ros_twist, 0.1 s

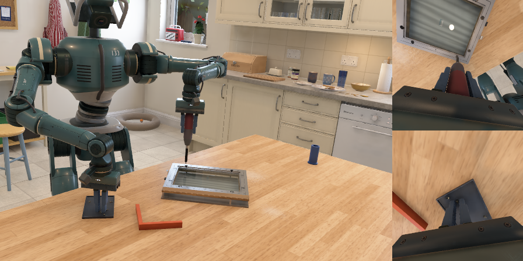R 535 -105 21, 0 0 -100, -57 -82 0, 10. L 355 288 199, 0 -1 -100, -47 -89 1, 35. Base. Camera 1623 -395 614, -84 47 -28, 47 88 7

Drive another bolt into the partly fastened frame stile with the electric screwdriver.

right_twist: {linear: {x: -0.003, y: 0.004, z: -0.017}, angular: {x: 0.01, y: -0.03, z: 0.00}}
right_gripper: {position: 0.010}
left_twist: {linear: {x: 0.000, y: 0.000, z: 0.000}, angular: {x: 0.00, y: 0.00, z: 0.00}}
left_gripper: {position: 0.001}
cmd_vel: {linear: {x: 0.000, y: 0.000}, angular: {z: 0.00}}
